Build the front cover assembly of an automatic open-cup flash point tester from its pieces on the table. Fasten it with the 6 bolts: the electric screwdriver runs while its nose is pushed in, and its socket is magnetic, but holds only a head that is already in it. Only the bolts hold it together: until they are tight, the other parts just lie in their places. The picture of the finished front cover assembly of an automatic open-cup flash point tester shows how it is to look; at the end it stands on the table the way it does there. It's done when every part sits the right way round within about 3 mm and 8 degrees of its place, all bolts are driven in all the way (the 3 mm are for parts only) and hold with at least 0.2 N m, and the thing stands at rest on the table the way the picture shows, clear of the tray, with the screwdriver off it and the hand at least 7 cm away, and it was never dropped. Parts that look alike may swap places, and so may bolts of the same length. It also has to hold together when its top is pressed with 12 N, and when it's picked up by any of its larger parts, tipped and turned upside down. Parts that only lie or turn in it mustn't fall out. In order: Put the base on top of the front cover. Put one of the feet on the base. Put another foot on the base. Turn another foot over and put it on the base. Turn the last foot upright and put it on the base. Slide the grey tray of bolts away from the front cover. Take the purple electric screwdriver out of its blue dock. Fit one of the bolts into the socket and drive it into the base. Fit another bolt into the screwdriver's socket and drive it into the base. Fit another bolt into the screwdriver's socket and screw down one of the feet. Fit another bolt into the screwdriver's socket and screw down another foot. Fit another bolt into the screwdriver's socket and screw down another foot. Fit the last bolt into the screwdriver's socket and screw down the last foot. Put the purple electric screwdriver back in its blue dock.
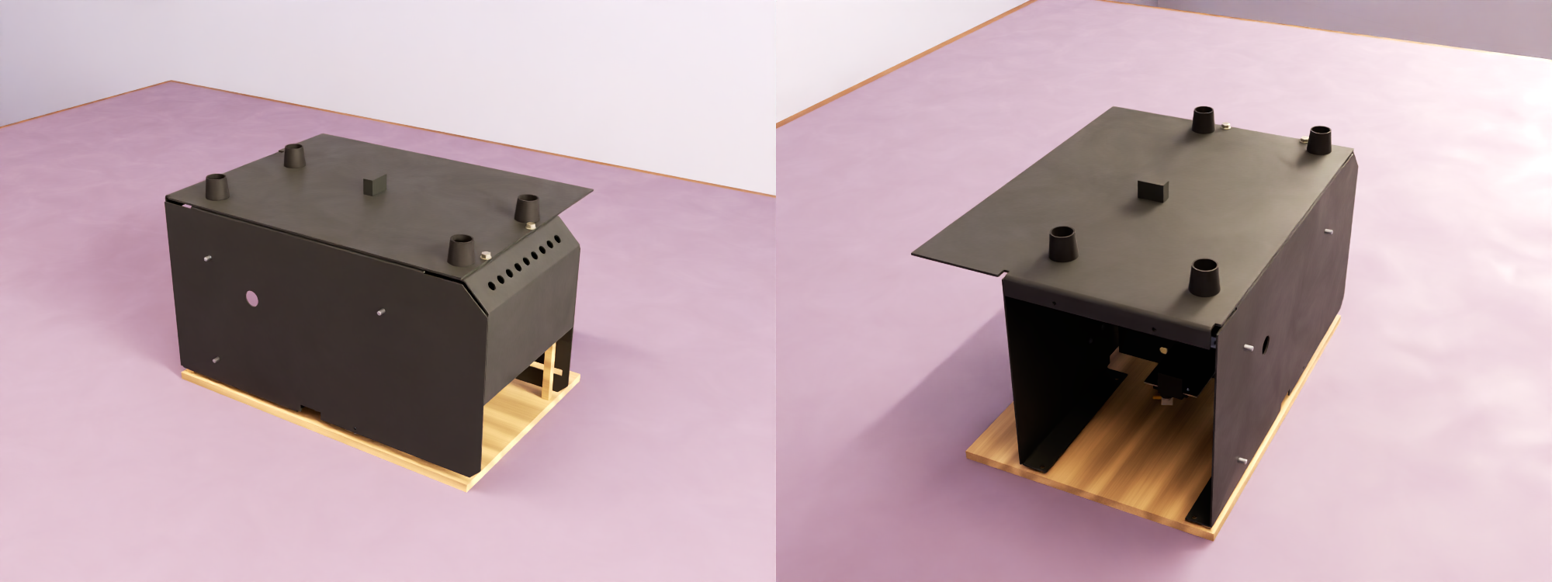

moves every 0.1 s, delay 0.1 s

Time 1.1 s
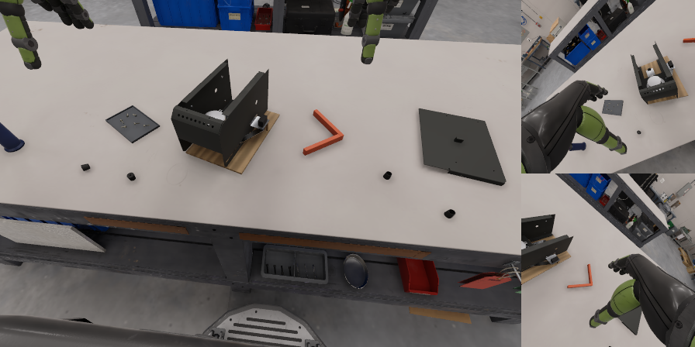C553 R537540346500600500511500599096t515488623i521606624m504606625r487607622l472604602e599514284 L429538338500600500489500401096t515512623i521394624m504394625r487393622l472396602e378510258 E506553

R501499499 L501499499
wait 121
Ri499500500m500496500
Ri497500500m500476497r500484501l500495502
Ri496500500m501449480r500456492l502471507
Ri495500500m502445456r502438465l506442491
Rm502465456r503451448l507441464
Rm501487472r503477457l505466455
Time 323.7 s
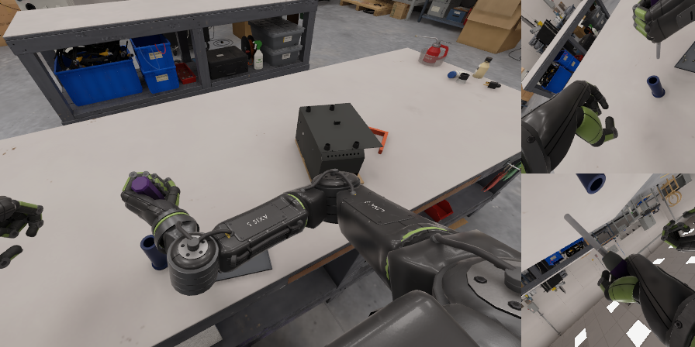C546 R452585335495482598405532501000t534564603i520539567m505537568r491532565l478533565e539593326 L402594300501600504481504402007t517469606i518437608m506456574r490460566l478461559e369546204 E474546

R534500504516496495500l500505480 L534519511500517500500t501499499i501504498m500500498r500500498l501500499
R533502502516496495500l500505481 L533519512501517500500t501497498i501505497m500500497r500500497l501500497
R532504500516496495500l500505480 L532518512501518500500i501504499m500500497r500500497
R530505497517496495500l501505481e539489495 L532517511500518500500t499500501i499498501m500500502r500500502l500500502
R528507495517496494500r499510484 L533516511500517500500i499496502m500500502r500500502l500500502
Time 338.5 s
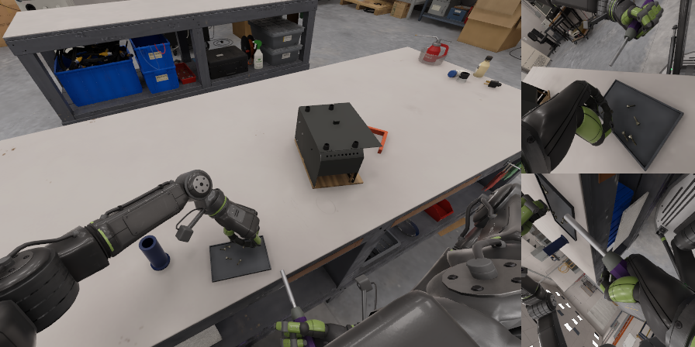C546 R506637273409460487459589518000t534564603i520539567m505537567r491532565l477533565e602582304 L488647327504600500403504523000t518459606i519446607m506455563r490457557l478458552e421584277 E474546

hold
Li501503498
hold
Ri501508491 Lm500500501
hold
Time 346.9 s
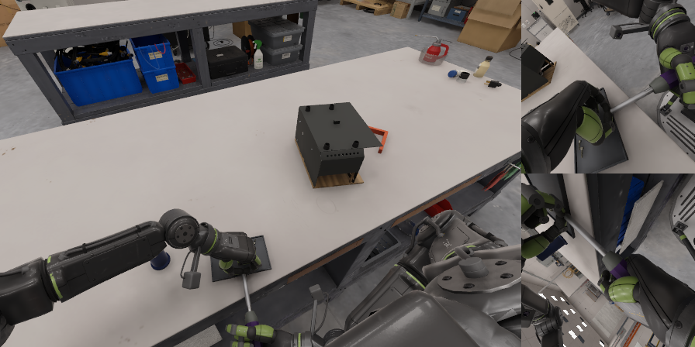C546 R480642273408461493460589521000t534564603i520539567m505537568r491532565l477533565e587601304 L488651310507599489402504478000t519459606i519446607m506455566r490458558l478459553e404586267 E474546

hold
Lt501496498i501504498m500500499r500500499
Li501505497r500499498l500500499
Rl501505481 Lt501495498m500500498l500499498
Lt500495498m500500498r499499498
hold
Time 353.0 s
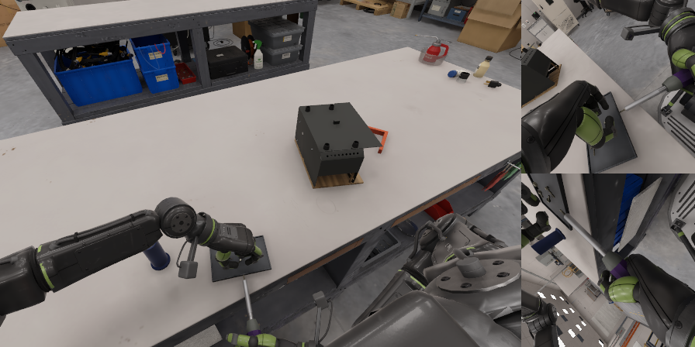C546 R481640269408461492460589521000t535564603i520539567m505537568r491532565l477533565e588602303 L487644312506599489402504479006t518468606i518438608m507456574r490460566l479461560e403582269 E474546

hold
hold
hold
hold
hold
hold
Rl501505481
hold
hold
Rr498510484
hold
Ri500508491
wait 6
Ri501508491
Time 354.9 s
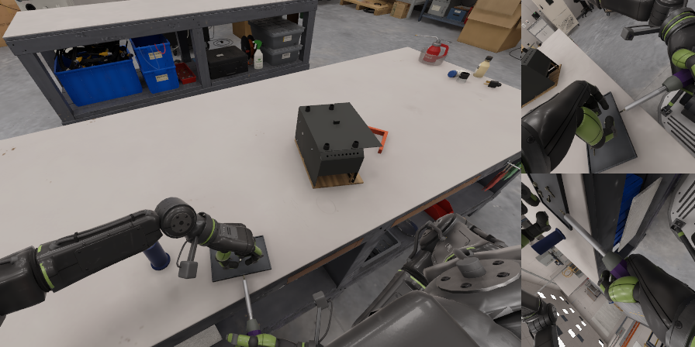C546 R481640269408461492460589521000t534564603i520539567m505537568r491532565l477533565e588602303 L487644312506599489402504479006t518468606i518438608m507456574r490460566l479461560e403582269 E474546

hold
hold
hold
Rl500505481
hold
hold
hold
hold
Rr499510485
Rl501505481
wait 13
Rr499510484
hold
hold
hold
hold
hold
hold
hold
hold
Rm499508489
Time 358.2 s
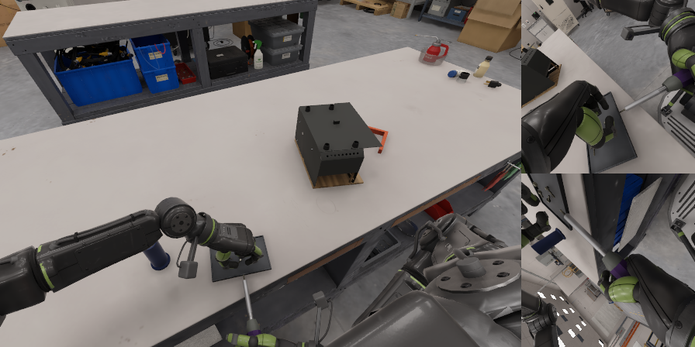C546 R481640269408461492460589521000t535564603i520539567m505537568r491532565l477533565e588602303 L487644312506599489402504479006t518468606i518438608m507456574r490460566l479461560e403582269 E474546

hold
hold
hold
Rr498510484
hold
Rm500508489
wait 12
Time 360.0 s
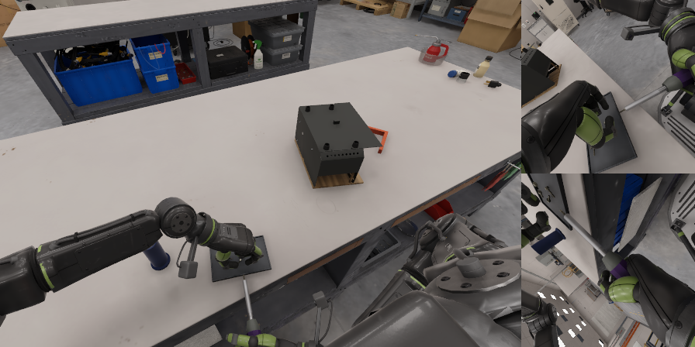C546 R481640269408461492460589521000t535564603i520539567m505537568r491532565l477533565e588602303 L487644312506599489402504479006t518468606i518438608m507456574r490460566l479461560e403582269 E474546

Rl500505481
Rr499510485
hold
hold
hold
hold
Rl501505481
hold
hold
hold
hold
hold
hold
hold
hold
Rr499510484
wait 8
L499499498
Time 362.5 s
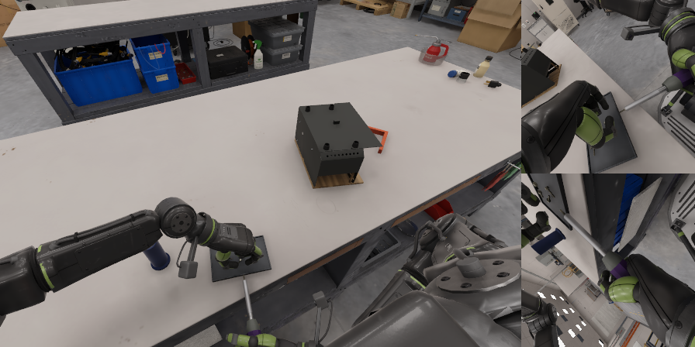C546 R481640269408461492460589521000t535564603i520539567m505537568r491532565l477533565e588602303 L487644312506599489402504479006t518468606i518438608m507456574r490460566l479461560e403582269 E474546

L492496497501498500500
L482492494502496501500
L469487491503493501500
L458484490503491501500
R497495502499501501500r498510484 L452482489503490501500e463482467
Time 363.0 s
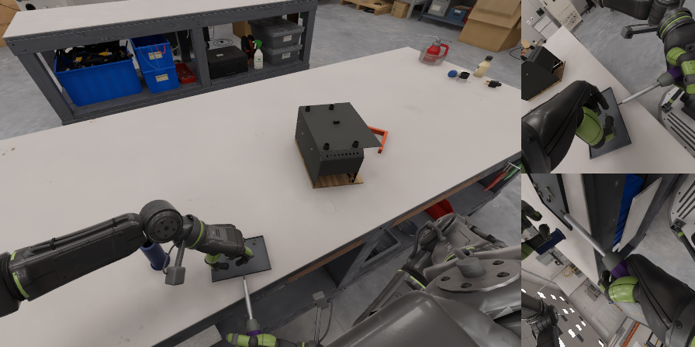C546 R481640269408461492460589521000t535564603i520539567m505537568r491532565l477533565e588602303 L477640309506600493404504471006t518468606i518438608m507456574r490460566l479461560e391577260 E474546

R494488508497504504500 L452483486503489501500
R490481515495506508500 L453483486504489502500
R487476519492508511500 L454483487503490502500
R486472524491510512500e491504505 L461485489503491501500
R486471526491510512500l500505481 L471489491502493501500
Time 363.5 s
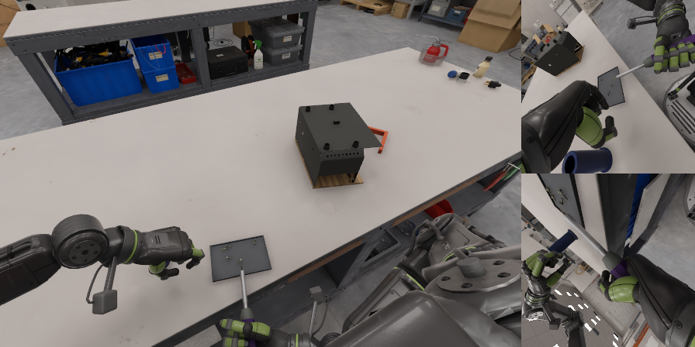C546 R477631277415448506450585517000t535564603i520539567m505537568r491532565l477533565e585603304 L451631303504600501412504452006t518468606i518438608m507456574r490460566l479461560e375569239 E474546

R488470529491510513500 L483493494501496501500
R494468532492510513500 L494496498
R500468534492509512500
R505468535492510512500
R510468534492511511500i501507490
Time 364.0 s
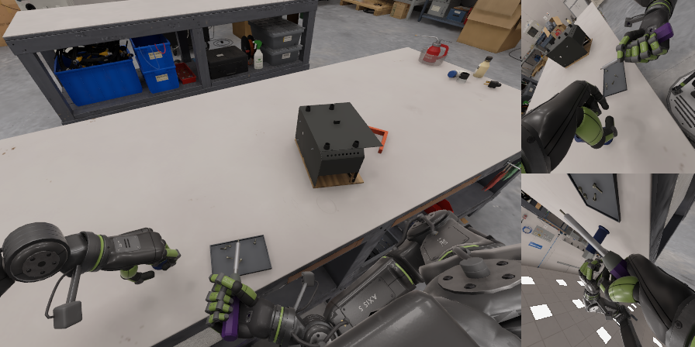C546 R474615294431433528434574514000t535564603i520539567m505537568r491532565l477533565e584602306 L445628302503600503415504448006t518468606i518438608m507456574r490460566l479461560e373568235 E474546

R513468534492511511500l501505481e507487505
R516468535492510511500 L500499498
R518469535493510510500
R520471534493510509500r499510485
R521471533493509509500
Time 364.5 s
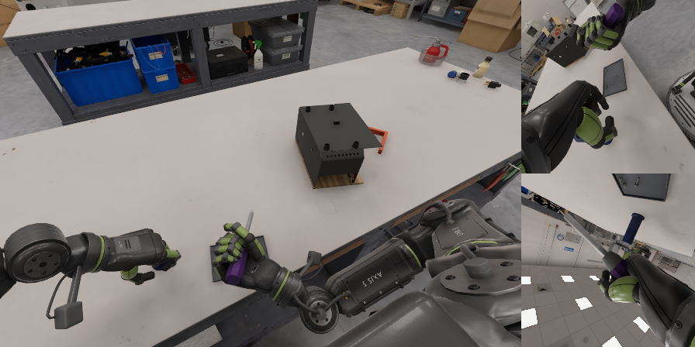C546 R483597316456427552423560519000t535564603i520539566m505537567r491532565l477533565e590594308 L445629302503600502415504448006t518468606i518438608m507456574r490460566l479461560e373568234 E474546

R522471533494509509500
R523472533494509509500
R524473534493509509500e512479503
R526476534493509508500
R528477533494509509500i500508491
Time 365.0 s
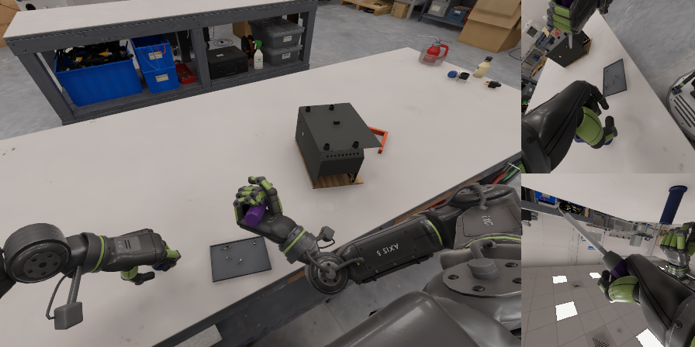C546 R495583334476428565417550525000t535564603i520538566m505537567r491532565l477533565e596585309 L445628301503600502415504448006t518468606i518438608m507456574r490460566l479461560e373568234 E474546

R530477531494510509500
R532480530492509509500
R533482531490508509500
R534485531487508509500
R535487529486508508500
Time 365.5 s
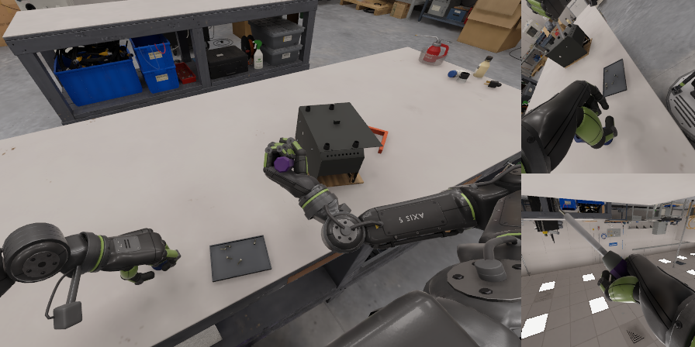C546 R513572353499436577414540532000t535564603i520539567m505537567r491532565l477533565e605571306 L445628301503600502415504448006t518468606i518438608m507456574r490460566l479461560e373568234 E474546

R537489527486508508500
R538490527485508509500
R540492527485507509500
R541494526486507508500i501508491
R542495525486507508500
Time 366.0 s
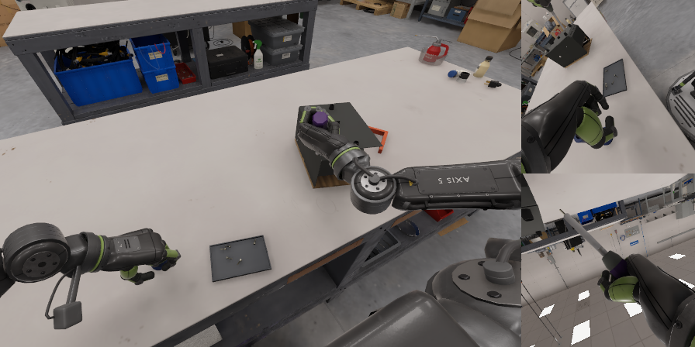C546 R535569369520461590413535535000t535564603i520539567m505537567r491532565l477533565e614555297 L445628301503600502415504448006t518468606i518438608m507456574r490460566l479461560e373568234 E474546

R543495524486507508500
R543495524485507508500e508484478
R541495525485507508500
R541496525486507508500
R541497525486507509500
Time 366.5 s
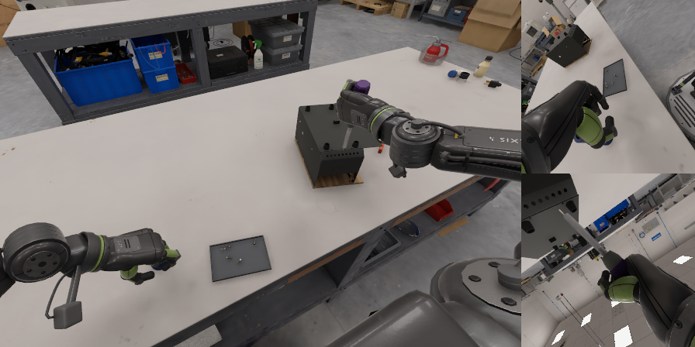C546 R561568386538493592413531538000t535564603i520539567m505537567r491532565l477533565e619543284 L445628302503600502415504448006t518468606i518438608m507456574r490460566l479461560e373568234 E474546

R530501525489506507500
R513509524493503504500r498510485
R502516518496501502500
R499517509
R498511501
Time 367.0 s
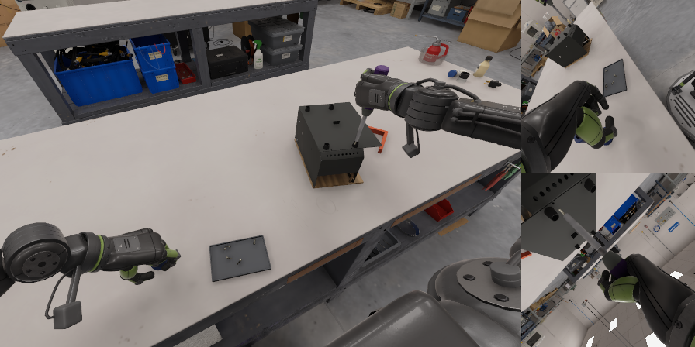C546 R573574398544510589413529540000t535564603i520539567m505537567r491532565l477533565e618545288 L445628301503600502415504448006t518468606i518438608m507456574r490460566l479461560e373568234 E474546

hold
R500499497
hold
hold
Rl500505481
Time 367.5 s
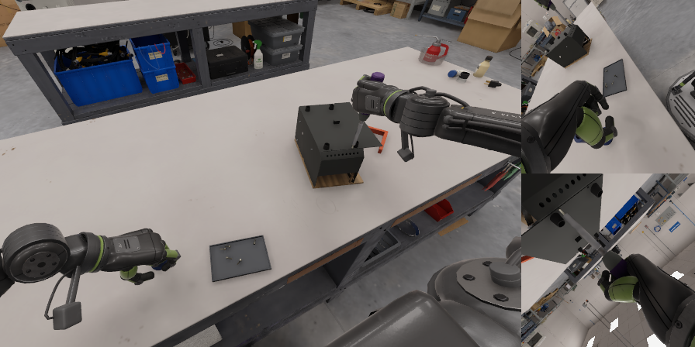C546 R572576398544510589413529540000t535564603i520539567m505537567r491532565l477533565e618546289 L445628301503600502415504448006t518468606i518438608m507456574r490460566l479461560e373568234 E474546

hold
Rr499510485
hold
hold
hold
Rl501505481
Ri500508491
R499498498499500501500
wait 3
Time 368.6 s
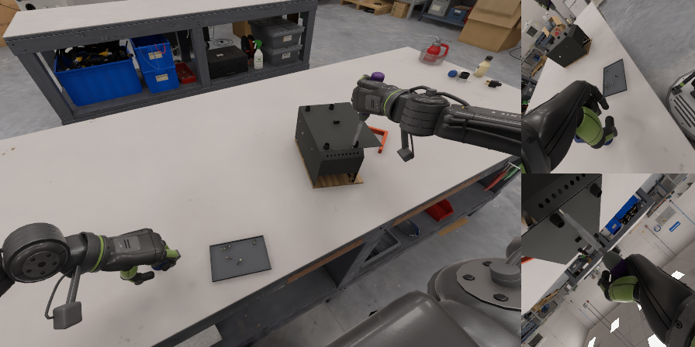C546 R572576398544511589413528540000t535564603i520539567m505537567r491532565l477534565e618546289 L445628301503600502415504448006t518468606i518438608m507456574r490460566l479461560e373568234 E474546

hold
hold
Ri501508491
hold
hold
hold
hold
hold
Rr498510485l500505481
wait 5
Rl501505481
hold
hold
Rr499510485
hold
hold
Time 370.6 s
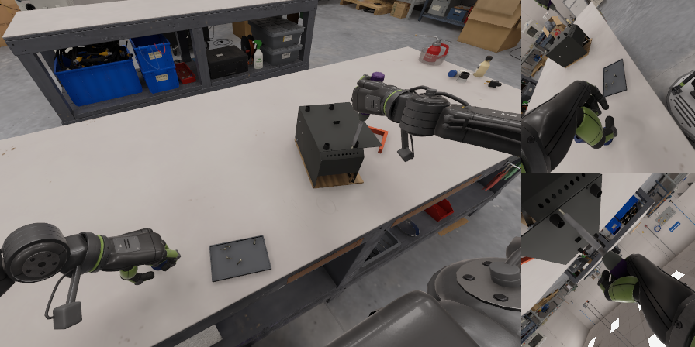C546 R572576398544511589413528540000t535564603i520539567m505537567r491532565l477533565e618546289 L445628301503600502415504448006t518468606i518438608m507456574r490460566l479461560e373568234 E474546

hold
hold
hold
hold
hold
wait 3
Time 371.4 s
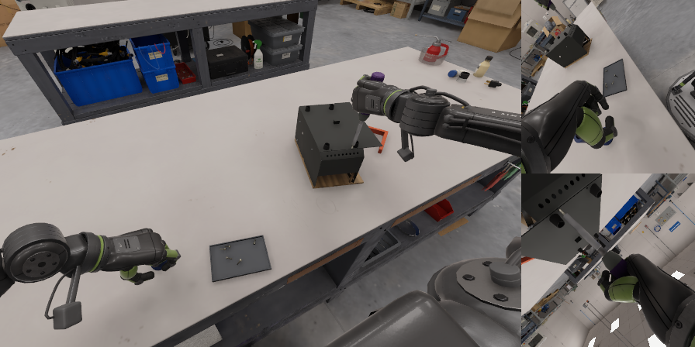C546 R572576398544511589413528540000t535564603i520539567m505537567r491532565l477533565e618546289 L445628301503600502415504448006t518468606i518438608m507456574r490460566l479461560e373568234 E474546

hold
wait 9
Rl500505481
R500498500
R500497502
R500498503
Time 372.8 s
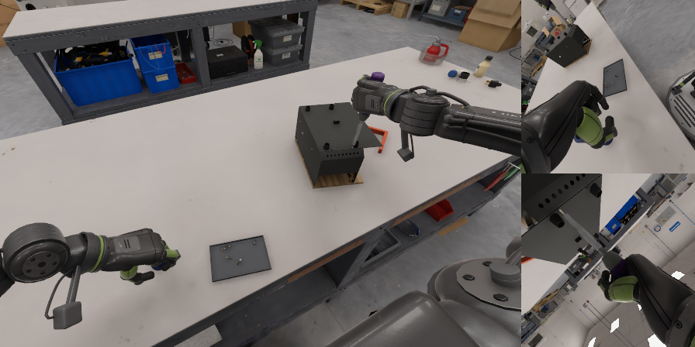C546 R572576399544511589413528540000t535564603i520539567m505537567r491532565l477533565e618546289 L445628301503600502415504448006t518468606i518438608m507456574r490460566l479461560e373568234 E474546

hold
R499499499500500500500
R498500498l501505481
hold
R499500498
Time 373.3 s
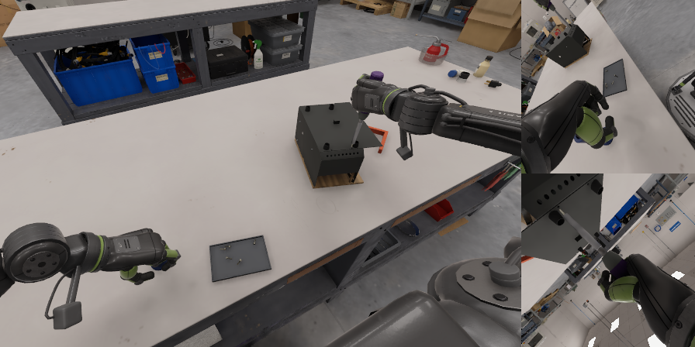C546 R572577400544510589413529540000t535564603i520539567m505537567r491532565l477533565e617547290 L445628301503600502415504448006t518468606i518438608m507456574r490460566l479461560e373568234 E474546

Rr498510485
R499498498
hold
hold
hold
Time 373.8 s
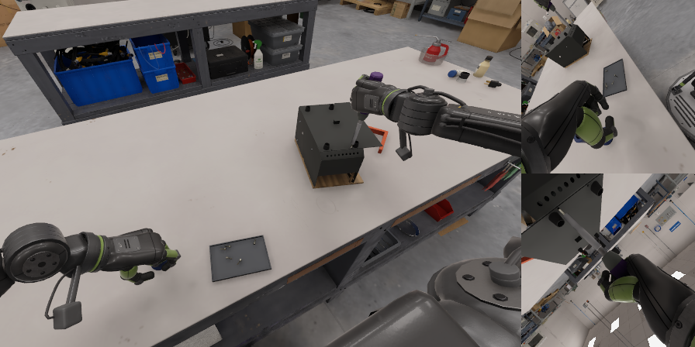C546 R572577400544511589413529540000t535564603i520539567m505537567r491532565l477534565e617547290 L445628301503600502415504448006t518468606i518438608m507456574r490460566l479461560e373568234 E474546

hold
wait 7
Rl500505481
hold
R500498497
R500498496
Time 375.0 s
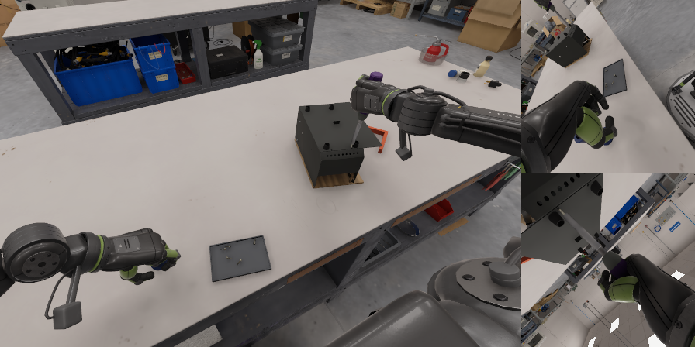C546 R572577400544510589413529540000t535564603i520539567m505537567r491532565l477533565e617547290 L445628301503600502415504448006t518468606i518438608m507456574r490460566l479461560e373568234 E474546

R500498496
R500499497r499510486
Rl501505481
R500499498
R500500498
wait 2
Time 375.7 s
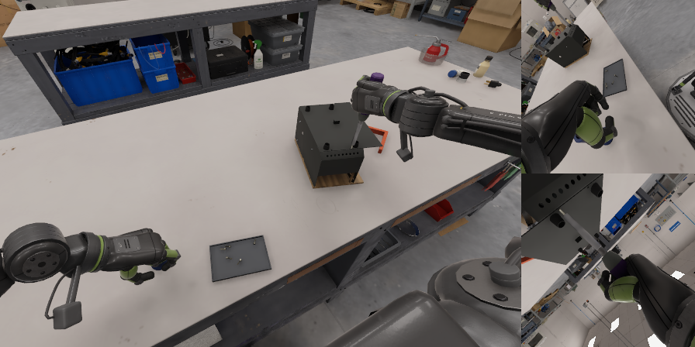C546 R572577399544510589413528540000t535564603i520539567m505537567r491532565l477533565e618546289 L445628301503600502415504448006t518468606i518438608m507456574r490460566l479461560e373568234 E474546

R500498499
R500499499
hold
hold
R499496498
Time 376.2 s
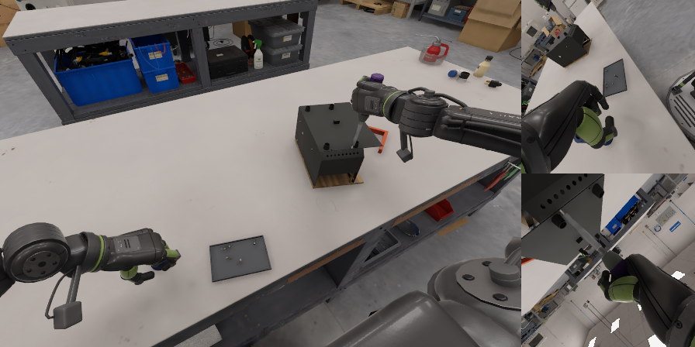C546 R572577399544511589413529540000t535564603i520539567m505537567r491532565l477534565e617546289 L445628301503600502415504448006t518468606i518438608m507456574r490460566l479461560e373568234 E474546

R499497499
R499499499m500509490
R499500498r499510485
R500499498
R501499498
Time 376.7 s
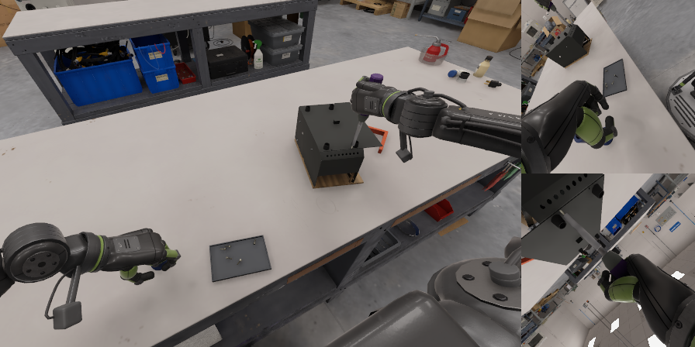C546 R572578399544510589413529540000t535564603i520539567m506537568r491532565l477534565e617546289 L445628301503600502415504448006t518468606i518438608m507456574r490460566l479461560e373568234 E474546

R500500498
hold
R499498499
R499498500m499508489
R500500499r498510485
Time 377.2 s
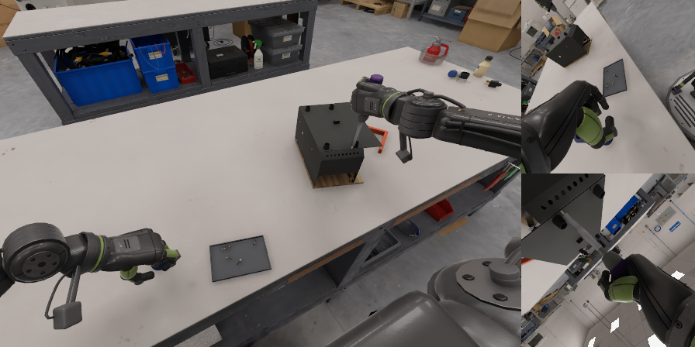C546 R572578399544510589413529540000t535564603i520539567m506537568r491532565l477534565e617546289 L445628301503600502415504448006t518468606i518438608m507456574r490460566l479461560e373568234 E474546

hold
R499498498
R499498497
R499500498
Rl500505481
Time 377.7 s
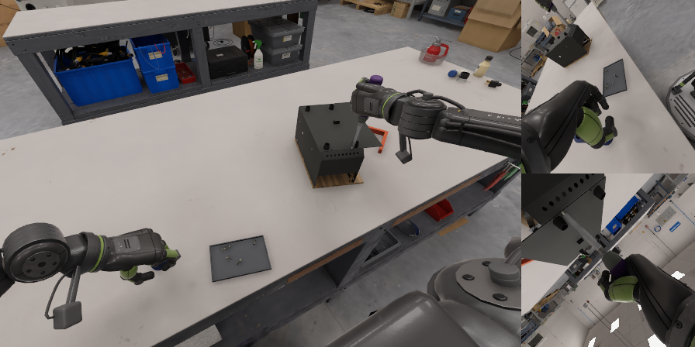C546 R572579399544510589413529540000t535564603i520539567m505537568r491532565l477534565e617546290 L445628301503600502415504448006t518468606i518438608m507456574r490460566l479461560e373568234 E474546

R500499499
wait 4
Rl501505481
R499499498
Re498488503
Le500500500
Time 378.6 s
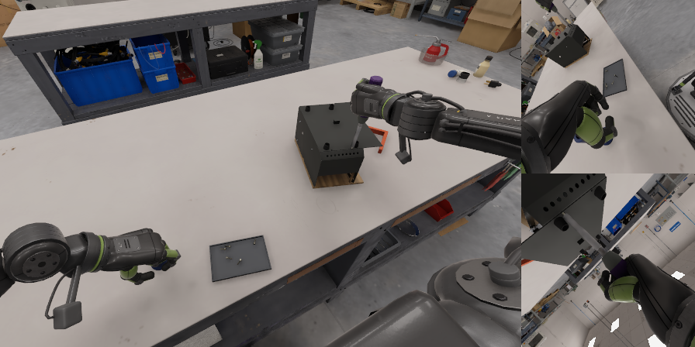C546 R572579399544510589413529540000t535564603i520539567m505537568r491532565l477534565e617547290 L445628301503600502415504448006t518468606i518438608m507456574r490460566l479461560e373568234 E474546

hold
hold
R500498498m500508489
R500500499
R500502499r499510485
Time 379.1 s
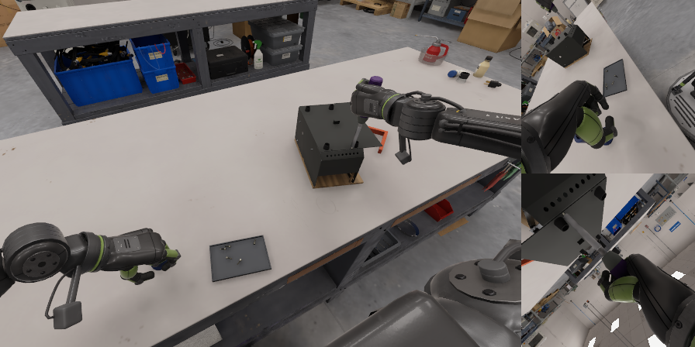C546 R572579399544511589413528540000t535564603i520539567m505537567r491532565l477533565e617545290 L445628302503600503415504448006t518468606i518438608m507456574r490460566l479461560e373568234 E474546

R500503499
R500503500
hold
R500502500
R500503500
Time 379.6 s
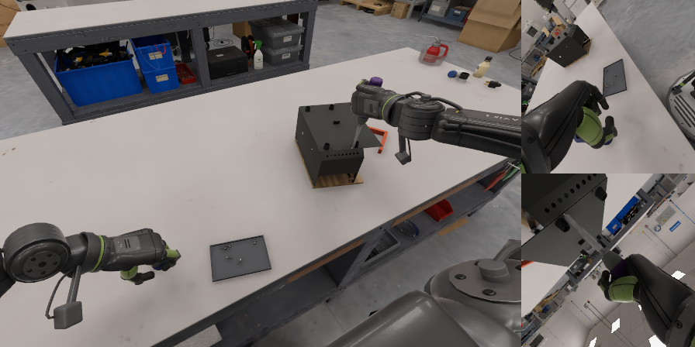C546 R573580400544511589413528540000t535564603i520539567m505537567r491532565l477533565e617546290 L445628302503600503415504448006t518468606i518438608m507456574r490460566l479461560e373568235 E474546

hold
R500503499
hold
R500503499
hold
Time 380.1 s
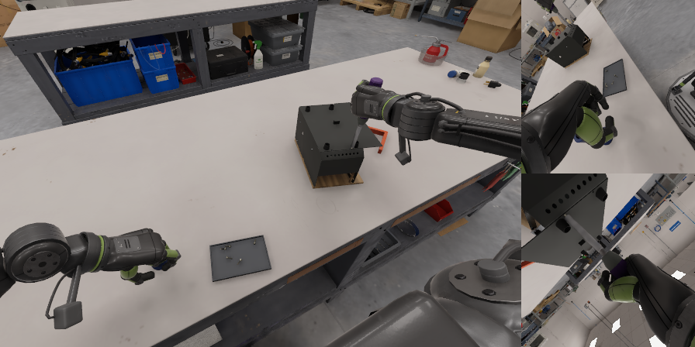C546 R573580400544512589413528540000t535564603i520539567m505537567r491532565l477533565e617546290 L445628302503600503415504448006t518468606i518438608m507456574r490460566l479461560e373568235 E474546

hold
R500503500
hold
R500503499i500507490
R500503499
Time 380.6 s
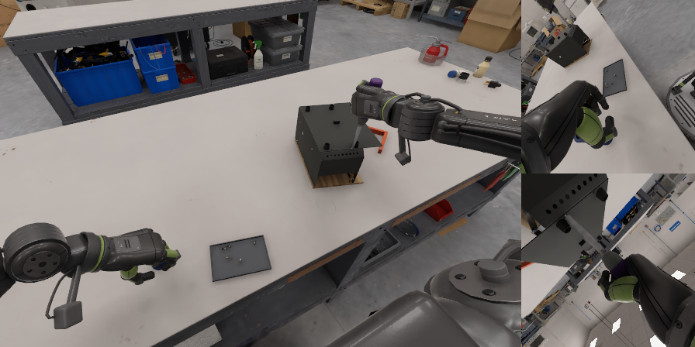C546 R573581400544512589413528540000t535564603i520539567m505537567r491532565l477533565e617546291 L445628302503600503415504448006t518468606i518438608m507456574r490460566l479461560e373568235 E474546

hold
R499504499
hold
hold
Ri501508490
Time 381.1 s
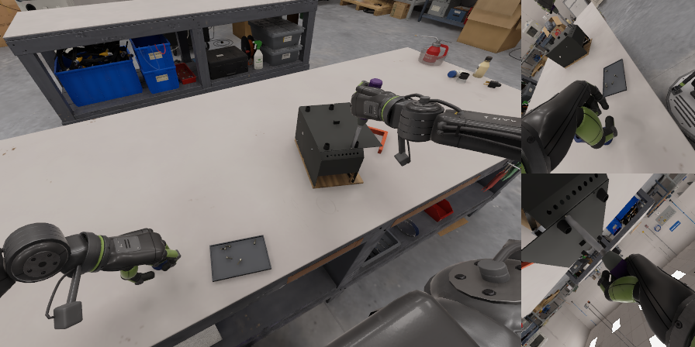C546 R573581400544512589413528540000t534564603i520539567m505537567r491532565l477533565e617546291 L445628302503600503415504448006t518468606i518438608m507456574r490460566l479461560e373568235 E474546

hold
hold
R500504499
hold
Ri501508491
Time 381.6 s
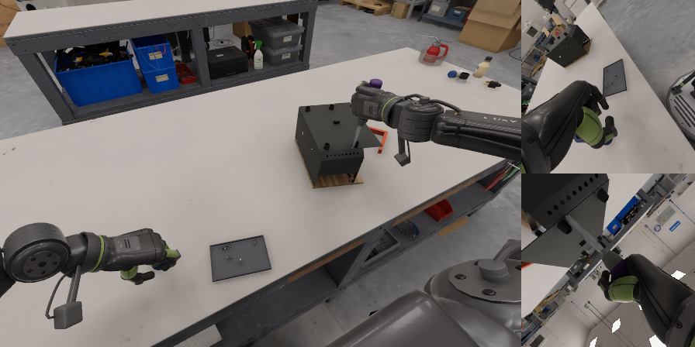C546 R573581400544512589413528540000t535564603i520539567m505537567r491532565l477533565e617546291 L445628302503600503415504448006t518468606i518438608m507456574r490460566l479461560e373568235 E474546

hold
hold
hold
R500504500
hold
